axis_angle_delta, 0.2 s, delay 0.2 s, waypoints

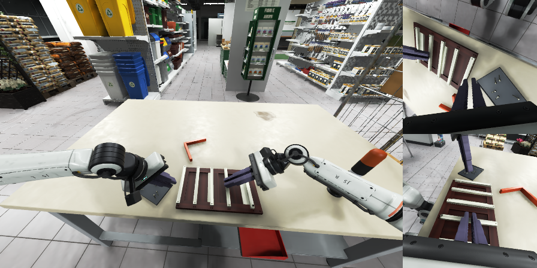R 468 -79 38, 0 75 -66, 100 1 0, 9. L 437 142 63, 35 -34 -87, -45 76 -47, 11. Base. Head 4 38. Camera 156 6 522, 79 5 -61, 7 -100 0

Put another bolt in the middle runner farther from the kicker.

right position: -0.1 0.0 -0.3; rotation: -0.62 0.73 -0.30 0.3; gripper: 0.9
left position: 1.3 4.9 -0.1; rotation: 0.64 -0.48 -0.60 17.5
base: 0.0 0.0 0.0
